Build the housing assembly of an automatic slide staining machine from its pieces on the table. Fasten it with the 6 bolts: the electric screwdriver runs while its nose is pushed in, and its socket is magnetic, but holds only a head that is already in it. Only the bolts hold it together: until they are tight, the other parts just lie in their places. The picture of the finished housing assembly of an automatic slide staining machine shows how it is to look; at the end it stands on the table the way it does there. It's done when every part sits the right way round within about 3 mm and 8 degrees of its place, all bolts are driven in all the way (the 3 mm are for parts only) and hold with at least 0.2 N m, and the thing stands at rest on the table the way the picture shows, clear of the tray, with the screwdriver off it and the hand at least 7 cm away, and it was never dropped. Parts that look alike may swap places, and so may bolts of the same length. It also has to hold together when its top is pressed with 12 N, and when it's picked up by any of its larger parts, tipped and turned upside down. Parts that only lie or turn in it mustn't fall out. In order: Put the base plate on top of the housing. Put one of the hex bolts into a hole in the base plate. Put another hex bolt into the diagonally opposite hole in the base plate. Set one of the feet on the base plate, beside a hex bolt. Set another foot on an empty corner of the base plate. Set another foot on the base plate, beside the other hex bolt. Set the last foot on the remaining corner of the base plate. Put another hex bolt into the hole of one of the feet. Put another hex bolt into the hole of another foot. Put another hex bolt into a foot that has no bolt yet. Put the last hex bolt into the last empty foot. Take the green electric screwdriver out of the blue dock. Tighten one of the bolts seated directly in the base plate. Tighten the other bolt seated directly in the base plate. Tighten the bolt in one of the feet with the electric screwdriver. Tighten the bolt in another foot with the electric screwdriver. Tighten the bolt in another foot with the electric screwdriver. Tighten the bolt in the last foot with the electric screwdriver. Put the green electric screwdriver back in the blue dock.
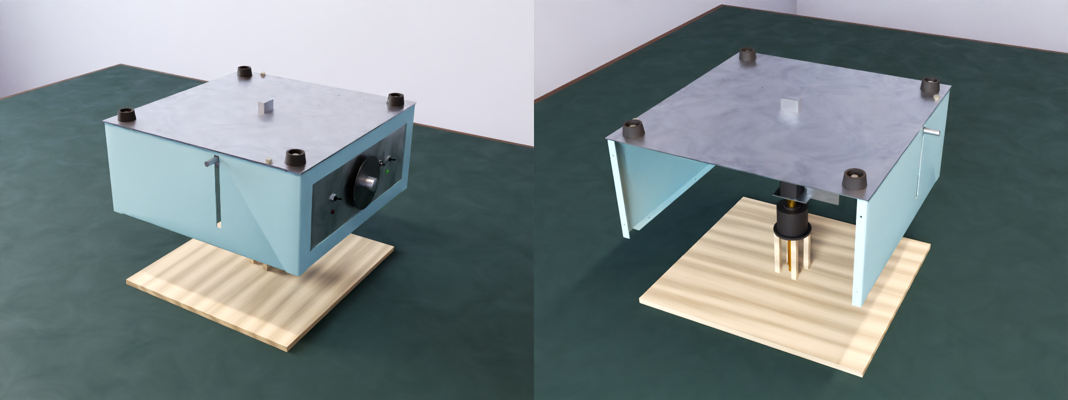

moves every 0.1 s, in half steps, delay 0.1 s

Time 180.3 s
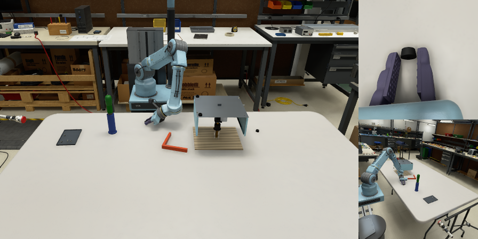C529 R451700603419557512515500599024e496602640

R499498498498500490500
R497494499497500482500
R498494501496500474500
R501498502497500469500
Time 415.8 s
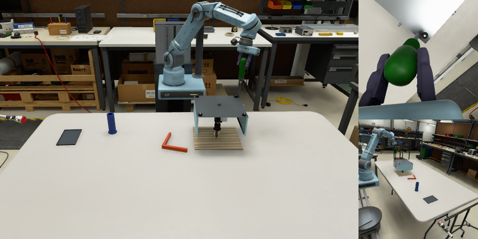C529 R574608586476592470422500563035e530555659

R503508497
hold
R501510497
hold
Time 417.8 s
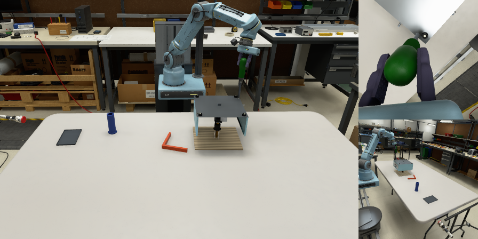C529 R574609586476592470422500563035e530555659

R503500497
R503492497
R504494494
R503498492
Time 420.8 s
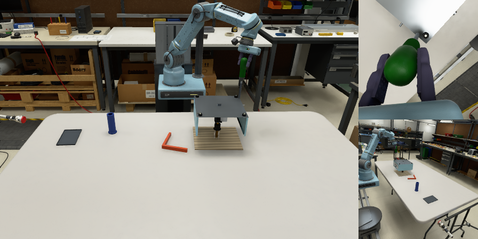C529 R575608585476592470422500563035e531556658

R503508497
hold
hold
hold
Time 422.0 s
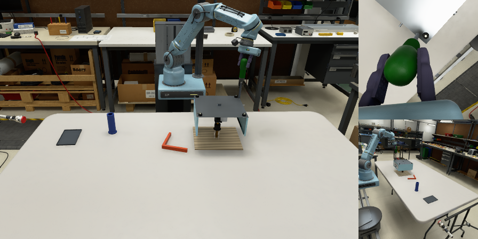C529 R575609585476592471422500563035e531556658

hold
hold
R501508497
hold
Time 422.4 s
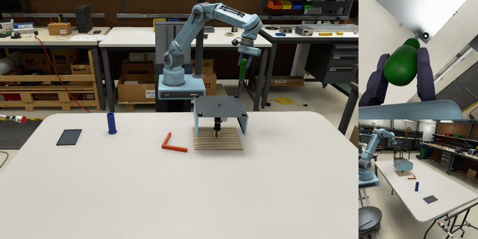C529 R575609585476592471422499563035e531556658

hold
hold
R503510497
hold
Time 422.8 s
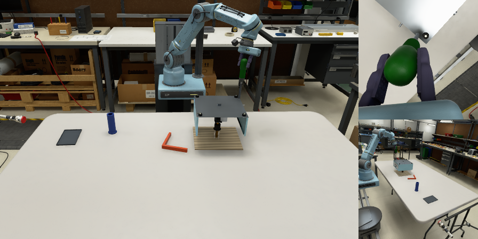C529 R575609585476592471422500563035e531556658

hold
R501510497
hold
hold
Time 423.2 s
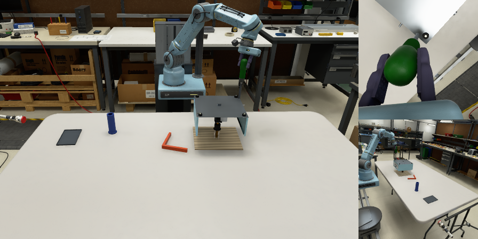C529 R575609585476592471422500563035e531556658

hold
hold
R503510497
hold
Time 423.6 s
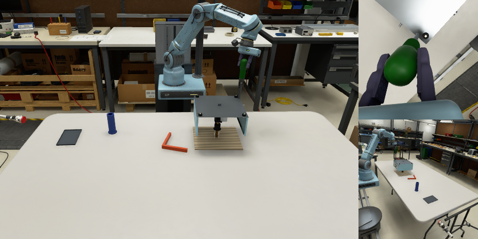C529 R575609585476592471422500563035e531556658

hold
R501510497
hold
hold
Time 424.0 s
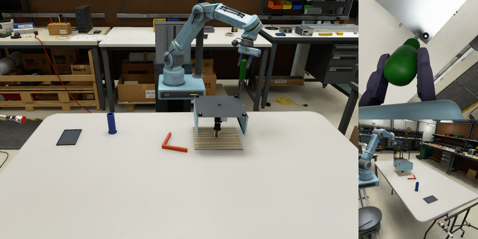C529 R575610585476592470422500563035e531556658

hold
R503510497
hold
hold
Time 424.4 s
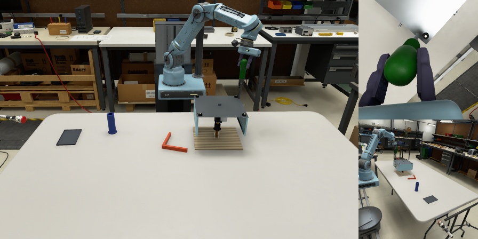C529 R575610585475592471422499563035e531556658

hold
hold
hold
hold
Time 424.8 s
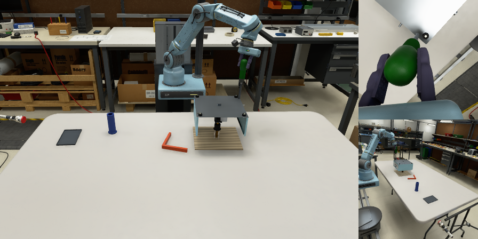C529 R575610585475592470422499563035e531556658

Re493500494
hold
R501510497
hold
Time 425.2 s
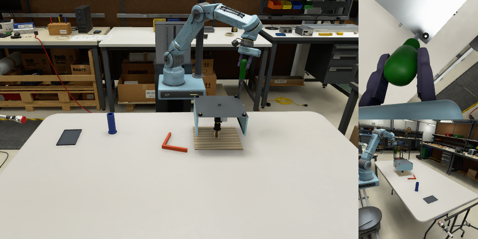C529 R575610585475592470422499563035e531556658

hold
hold
hold
hold
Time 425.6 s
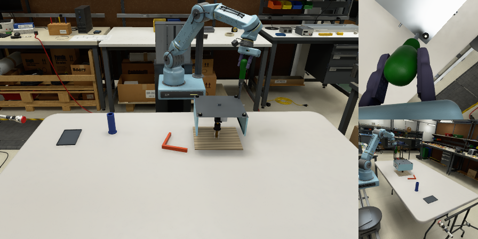C529 R575610585476592470422500563035e530556658

hold
hold
hold
hold
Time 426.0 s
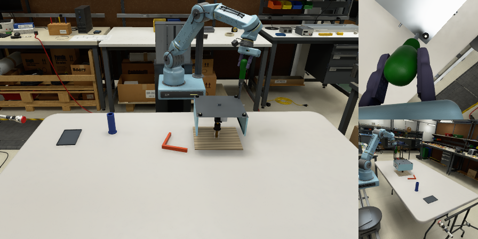C529 R575610585476592470422500563035e530556658

hold
hold
hold
hold
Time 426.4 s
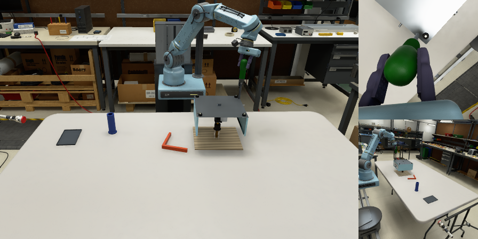C529 R575610585476592470422500563035e530556658

hold
hold
hold
hold
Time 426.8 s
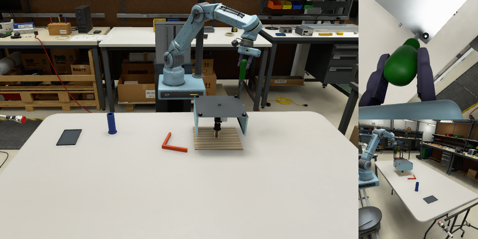C529 R575610585476592470422500563035e530556658

hold
hold
hold
hold
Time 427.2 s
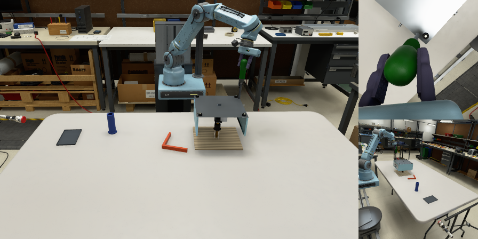C529 R575610585476592470422500563035e530556658

hold
hold
R503498497
R503484497
R501480497
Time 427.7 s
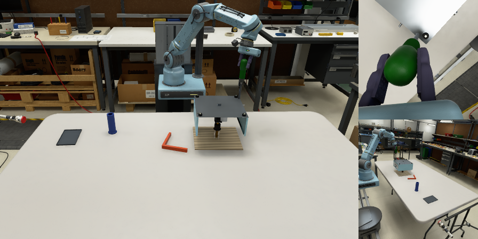C529 R575609585475592471422499563035e531556658

R500472500
R498474505
R498480511
R496484523
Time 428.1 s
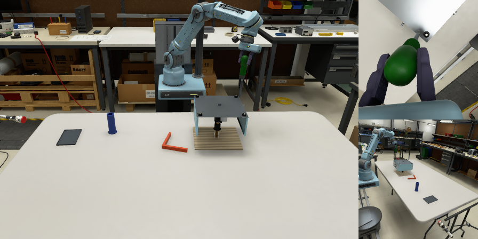C529 R575604585476592470422500563035e530555659

R494490534502500499500
R495496527
R498498511
hold
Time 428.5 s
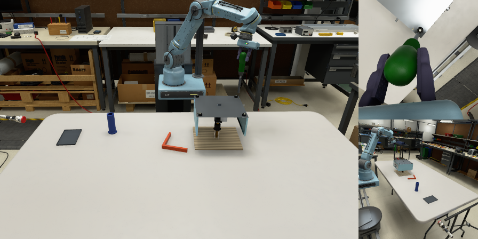C529 R574602590476593471422500563035e528552662

R500498500
hold
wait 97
R496500500
R490504497
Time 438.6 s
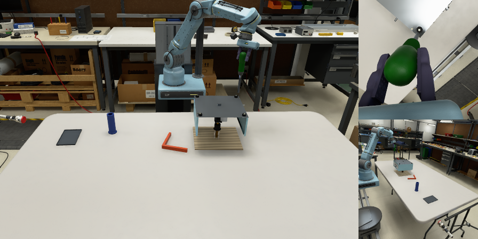C529 R574603590476593471422500563035e528552662

R488506496
R488508496
R490506497
R493506498
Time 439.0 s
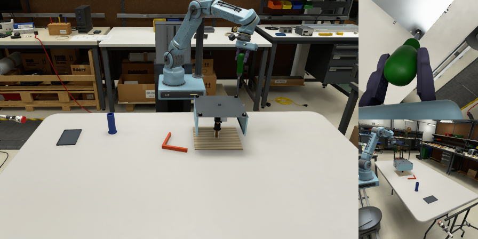C529 R571604590476593471422500563035e526551662

R497506499
R500506500
R501504502
R501502502
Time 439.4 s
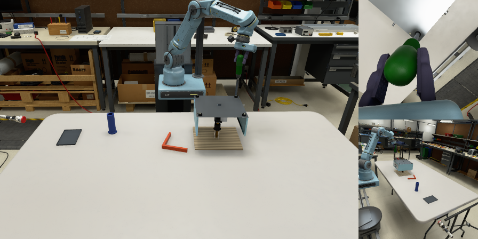C529 R571606589476593471422500563035e526551662

R503502501
R504502499
hold
R502502499
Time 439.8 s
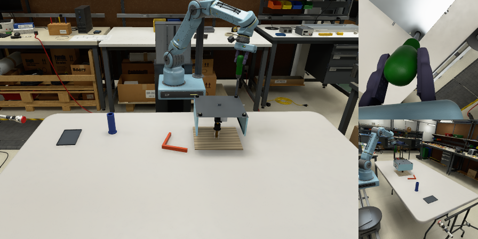C529 R571606589476593471422500563035e526552662

hold
hold
R500502500
hold
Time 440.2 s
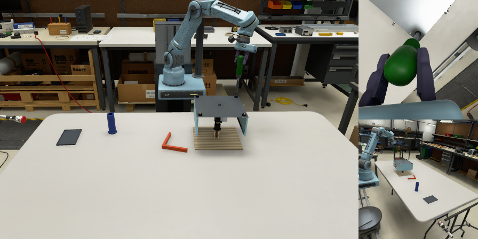C529 R571606589476593471422500563035e526552662

hold
hold
hold
hold
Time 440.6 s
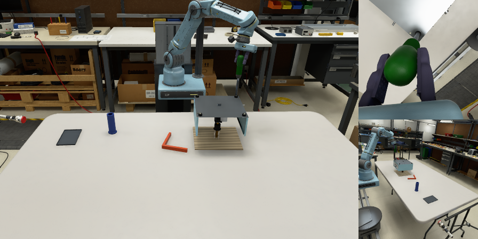C529 R571606590476593471422500563035e526552662

R500504500
R502508499
R502510499
hold
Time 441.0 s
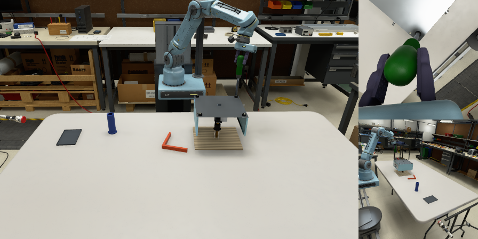C529 R571607590476593471422500563035e526552662

hold
hold
R501506497
R502506499
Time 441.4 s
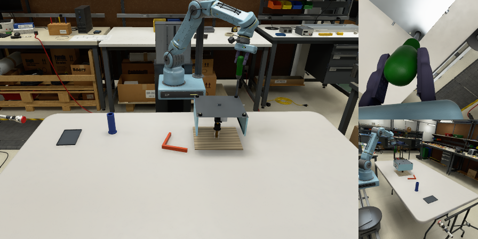C529 R571607590476593471422500563035e527552662

hold
R501506502
R498506501
hold
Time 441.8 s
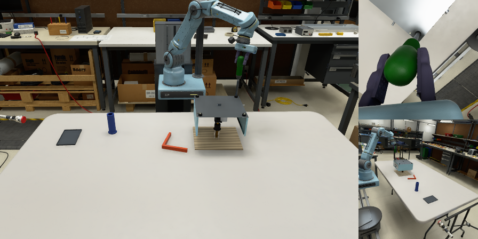C529 R571607590476593470422500563035e526552662

R499506498
hold
R502508499
hold
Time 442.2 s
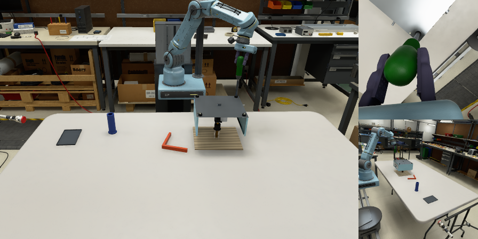C529 R571607590477593471422500563035e526552662

hold
hold
hold
hold
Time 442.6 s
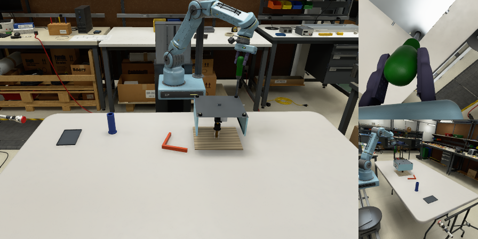C529 R571608590476593471422500563035e526552662

hold
R499508498
hold
hold
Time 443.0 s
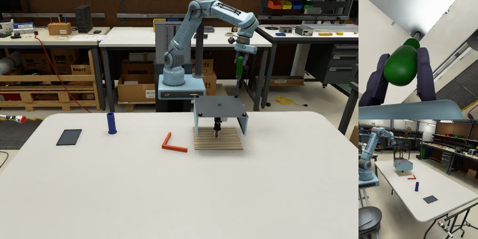C529 R571608590476593471422500563035e526552662

hold
hold
hold
hold
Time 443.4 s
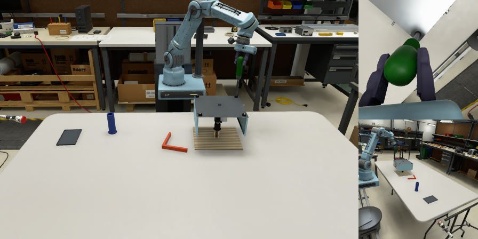C529 R571608590477593471422500563035e526552662

hold
R502508499
hold
R502508499
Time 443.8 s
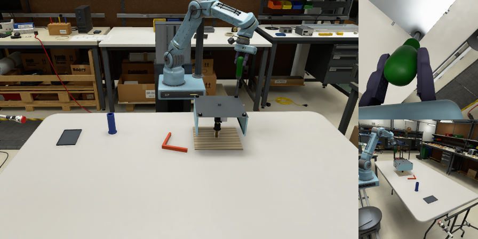C529 R571608590476593471422500563035e526552662

hold
R499508498
hold
R500508500
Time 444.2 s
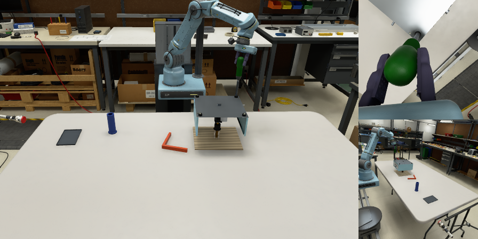C529 R571608590476593471422500563035e526552662

R502508499
R502508499
hold
hold
